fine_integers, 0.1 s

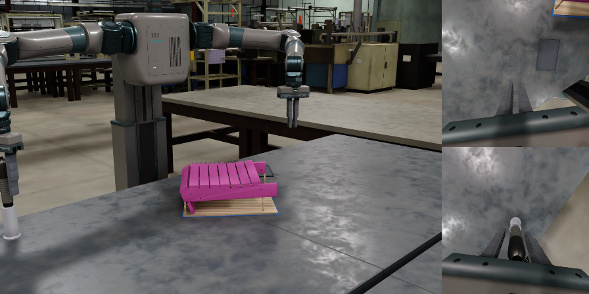R 421 -787 148, 0 0 -100, -92 -38 0, 54. L 505 377 181, 0 0 -100, -48 -88 0, 12. Base. Camera 1765 -1172 582, -72 65 -24, 67 74 -1
42150,-78701,14788,-26088,17441,33,5384,50497,37714,18116,30419,-7729,0,1206,0,0,0

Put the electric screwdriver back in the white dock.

42153,-78762,15537,-26088,17443,36,5384,50502,37731,18111,30410,-7726,3,1206,-1,-6,-4
